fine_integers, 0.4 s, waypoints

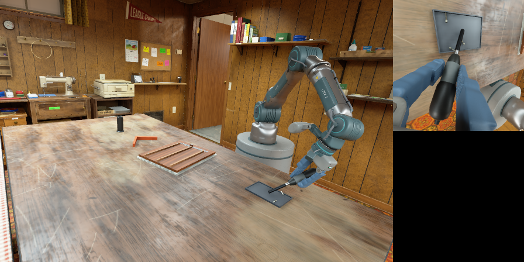R 388 374 837, 2 -46 -89, -33 -84 43, 30. Base. Camera 1193 682 1213, -64 -71 -28, -75 66 7
38820,37374,83728,26300,-4440,1369,3030,0,0,0

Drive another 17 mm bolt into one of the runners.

38799,37483,83479,26311,-4443,1371,2141,1,63,2
